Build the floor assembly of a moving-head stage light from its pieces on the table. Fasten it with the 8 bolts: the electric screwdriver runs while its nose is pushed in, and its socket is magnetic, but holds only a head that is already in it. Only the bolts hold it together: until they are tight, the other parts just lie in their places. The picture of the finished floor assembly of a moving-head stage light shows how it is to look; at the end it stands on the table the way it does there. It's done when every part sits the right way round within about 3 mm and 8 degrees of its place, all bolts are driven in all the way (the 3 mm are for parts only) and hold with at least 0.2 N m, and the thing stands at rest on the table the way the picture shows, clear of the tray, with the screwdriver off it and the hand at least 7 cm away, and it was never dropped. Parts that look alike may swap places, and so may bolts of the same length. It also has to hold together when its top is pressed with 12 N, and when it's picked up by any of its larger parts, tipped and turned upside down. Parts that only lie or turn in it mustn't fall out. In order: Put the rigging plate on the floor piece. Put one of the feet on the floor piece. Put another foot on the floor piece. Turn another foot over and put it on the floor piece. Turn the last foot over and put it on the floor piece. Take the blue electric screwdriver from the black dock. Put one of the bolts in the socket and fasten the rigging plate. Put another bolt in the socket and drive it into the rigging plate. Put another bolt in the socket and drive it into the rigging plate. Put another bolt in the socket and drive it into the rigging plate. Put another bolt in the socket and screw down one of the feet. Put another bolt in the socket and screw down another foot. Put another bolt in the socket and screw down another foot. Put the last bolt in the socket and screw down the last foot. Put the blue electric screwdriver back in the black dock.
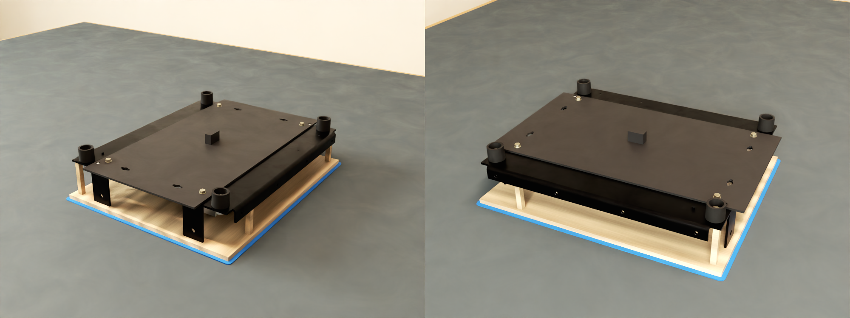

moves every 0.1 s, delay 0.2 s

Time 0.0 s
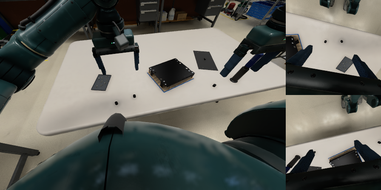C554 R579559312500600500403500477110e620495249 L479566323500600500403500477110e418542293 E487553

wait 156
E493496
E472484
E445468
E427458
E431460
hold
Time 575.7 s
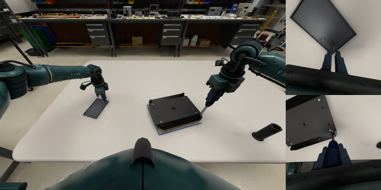C546 R581590327500600501598500518029e626548269 L437630362501600500472500596010e407544300 E500545

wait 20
L500501500
L498502500500499500500
L496503499500498500500
L496504499500498500500
L496504499500498500500
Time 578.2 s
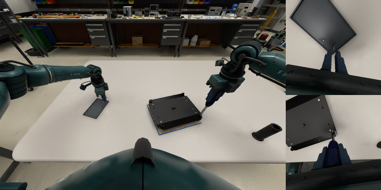C546 R581590327499600501598500517029e626548269 L436630362501600500472500596010e407544300 E500545

L496504499500498500500
L496504499500498500500
L496504499500498500500
L496504500500498500500
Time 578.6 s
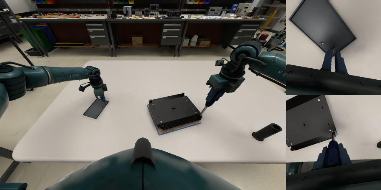C546 R581590327499600501598500517029e626548269 L434632362501600500469500595010e406544299 E500545

L496504499500498500500
L496504499500498500500
L496504499500498500500
L497504499
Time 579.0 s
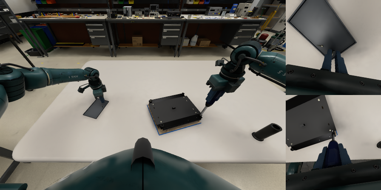C546 R581590327499600501598500517029e626548269 L432633361501600500466500594010e405545299 E500545

L499505500
L500505501
L500505501
L500504500
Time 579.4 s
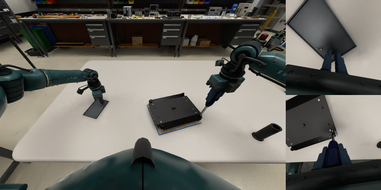C546 R581590327499600501598500517029e626548269 L431635361501600500464500593010e405546298 E500545

L501504500
L500500500
hold
hold
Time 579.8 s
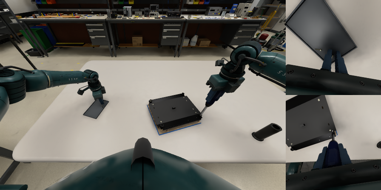C546 R581590327499600501598500517029e626548269 L431636361501600500464500593010e405547299 E500545

L501500501
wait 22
L500501500500500500497
hold
L501500500499500501509
L500500500499500501497
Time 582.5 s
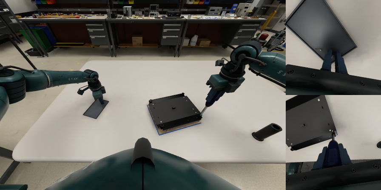C546 R581590327499600501598500517029e626548269 L431636361501600500464500593010e405547298 E500545

L501500501500500500497
hold
hold
L500498500
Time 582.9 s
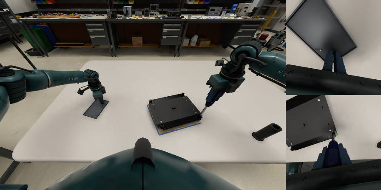C546 R581590327499600501598500517029e626548269 L431636361500600500464500593006e405547299 E500545

L499494499
L498493498
L497496496
L496499495
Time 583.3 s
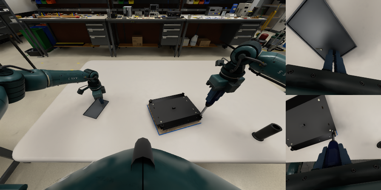C546 R581590327499600501598500517029e626548269 L431635361501600500464500593006e405546298 E500545

L495501495
L497504496
L498505498
L500505499
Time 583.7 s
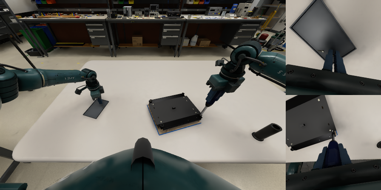C546 R581590327499600501598500517029e626548269 L429634359501600500465500593006e402545297 E500545

L500504500500500500504
L500503500
hold
L503500501
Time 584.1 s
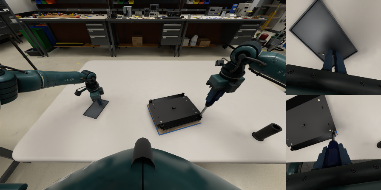C546 R581590327499600501598500517029e626548269 L429636358501600500464500593010e402545297 E500545

L508499503
L511499504
L511500504
L509502503
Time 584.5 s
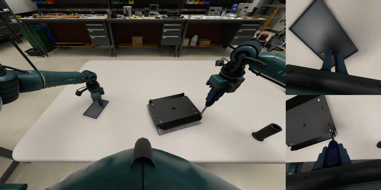C546 R581590327499600501598500517029e627548269 L430636358501600500464500593010e403546297 E500545

hold
L501502501
L500501501500500500497
L500500500500500500509
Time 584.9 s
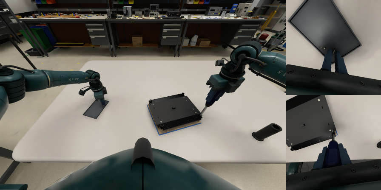C546 R581590327499600501598500517029e626548269 L434636359501600500464500593010e405546299 E500545

L500500500500500500497
hold
hold
hold
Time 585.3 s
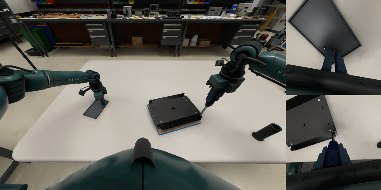C546 R581590327499600501598500517029e626548269 L433636359501600500464500593007e405546298 E500545

hold
L501498501
L501494501
L500488500
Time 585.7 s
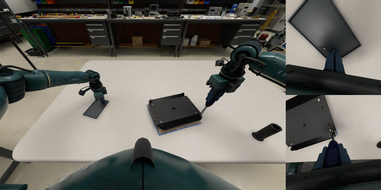C546 R581590327499600501598500517029e626548269 L433636359501600500464500593002e405546298 E500545

L500484500
L500487501
L500494501
hold
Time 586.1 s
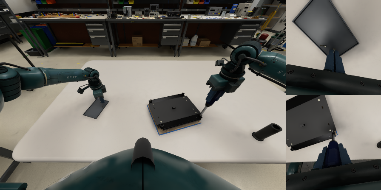C546 R581590327499600501598500517029e626548269 L433631360501600500464500593002e404544298 E500545

hold
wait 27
L501500500500502499500
R501505499 L503499499499506498500
R501503499 L505497498499512495500
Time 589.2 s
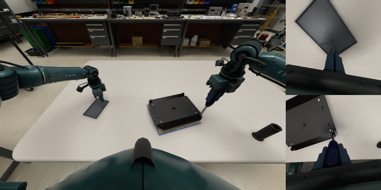C546 R581590327499600501598500517029e626548269 L433630360501600500464500593002e403543298 E500545

R501500499 L507495498500520492500
R500496499 L509493497501527489500
R500492500 L511493495502532487500
R497485500 L513493494503535485500
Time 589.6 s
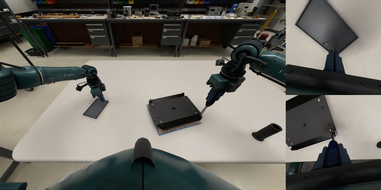C546 R581590327499600501598501517029e626548269 L435628359508600499481503598002e402543296 E500545

R491478501 L513493494505535484500
R482477503 L514494494508535483500
R474478504 L515495494510534483500
R466480505e485487523 L516495494512534483500
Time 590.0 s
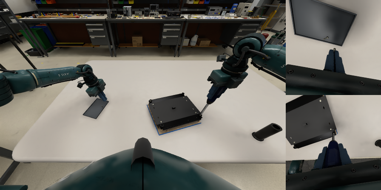C546 R579584327500600500598500518029e625546271 L440625356527596495531496595002e398547294 E500545

R460484506e482481525 L515495494513533483500
R456489506e479481526 L515496493515532482500e495515494
R455492505 L516498492517531482500
R455491505e473484526 L515497493519530482500
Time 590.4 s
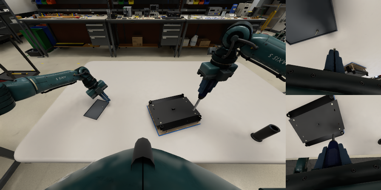C546 R565579329500600500598500517029e618545281 L447626353547588492568470567002e396554291 E500545

R454491506 L515493495520529481500
R455494506 L514496494521527481500
R454495506 L515496494523525481500
R455496506e465492521 L515497493524524481500
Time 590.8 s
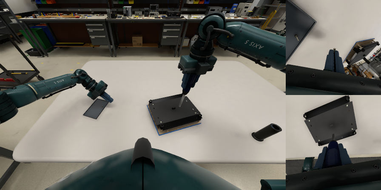C546 R546573331500600500598500517029e607536292 L453621350565575489575438521002e394560288 E500545

R454496506 L515496493526523481500
R454497506 L515496494527521480500
R454497506 L514496494528519480500
R454498506 L514496493529518480500
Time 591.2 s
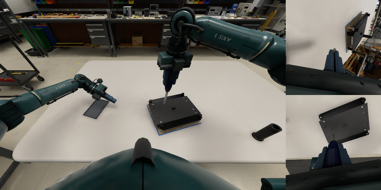C546 R526571334500600499598500517029e591532302 L459620347580559486554421470002e395567286 E500545

R454499506 L514496494530516480500
R454501506 L514496494531514480500
R455503507 L514496494531512480500
R459505506 L514495494531510479500
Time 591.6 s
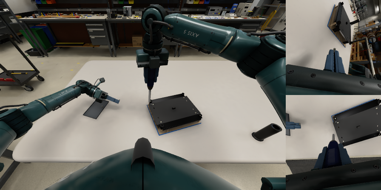C546 R506571336500600499598500517029e573531307 L465618345591540485518433428002e397575284 E500545

R465506505 L514496494531509480500e511516498
R473506504 L513497494528506482500
R482505502 L513497495523504485500
R490503501 L513498495516502490500
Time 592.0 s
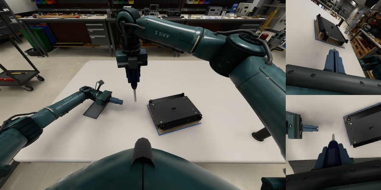C546 R489573339500600499598500517029e556531309 L471617343597519484490471405002e402583282 E500545

L513499495509501495500
L513499494504500498500
L513500494501500499500
L512501495
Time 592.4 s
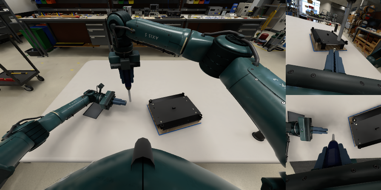C546 R483574339500600499598500517029e550531308 L477615341598507484484498401002e405587281 E500545

L511500496
L508500497
L506500498
L503501499
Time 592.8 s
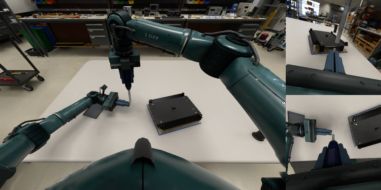C546 R484574339500600500598500517029e550531308 L482615339598507484484500401002e405588280 E500545

hold
hold
hold
hold
